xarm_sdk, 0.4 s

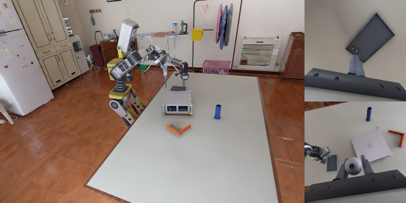R 423 -37 323, 58 0 -81, 0 -100 0, 35. L 537 209 60, -1 0 -100, -40 92 0, 0. Base. Camera 768 -1410 873, -29 80 -52, 95 29 -9
right.set_servo_cartesian([422.8, -37.1, 322.6, -179.8, -35.5, 0.0])
right.set_gripper_position(267)
left.set_servo_cartesian([536.7, 208.6, 59.6, 179.8, -0.3, -156.5])
left.set_gripper_position(0)
base.move(0.0, 0.0, 0.0)

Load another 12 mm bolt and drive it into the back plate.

right.set_servo_cartesian([419.8, -38.8, 314.7, -179.8, -35.5, 0.0])
right.set_gripper_position(115)
left.set_servo_cartesian([536.4, 208.6, 59.9, 179.8, -0.3, -156.5])
base.move(0.1, 0.0, 0.0)
